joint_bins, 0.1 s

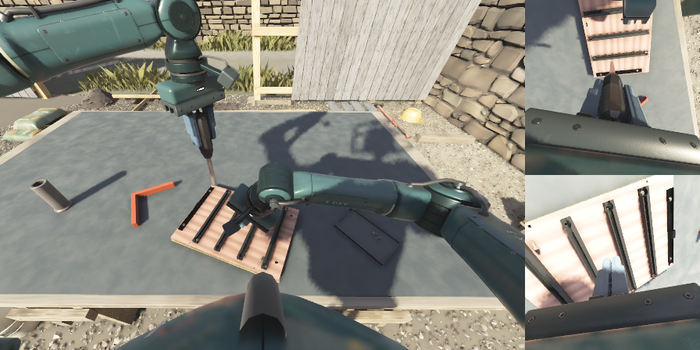R joints 66 20 -83 110 -124 73 -66, 404 56 68, 22 37 -90, 39 82 43, 2. L joints 108 31 -92 87 106 -98 -72, 487 130 275, -1 0 -100, -77 64 1, 30. Torso joints 335. Base. Head 0 43. Camera 112 0 508, 73 0 -68, 0 -100 0

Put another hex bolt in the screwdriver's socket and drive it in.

123 130 134 128 132 127 143 0 129 128 129 130 129 128 131 0 128 128 128 128 128 128
